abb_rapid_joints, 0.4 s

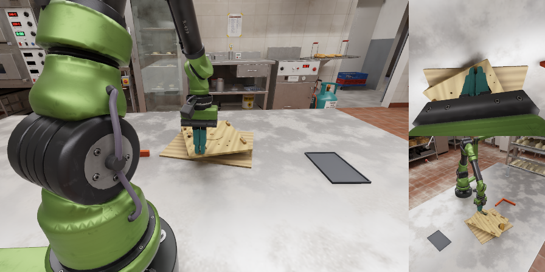R joints 26 20 6 123 -16 46 -22, 307 -122 49, -5 1 -100, 14 99 0, 5. Camera -174 -122 314, 90 -2 -43, -3 -100 -1
MoveAbsJ [26.4,20.1,5.6,123.0,-15.9,46.3,-22.4], vmax, fine, tool0;
g_MoveTo 5.4;

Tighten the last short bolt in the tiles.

MoveAbsJ [25.8,20.1,4.6,122.9,-14.1,46.5,-6.5], vmax, fine, tool0;
g_MoveTo 6.6;
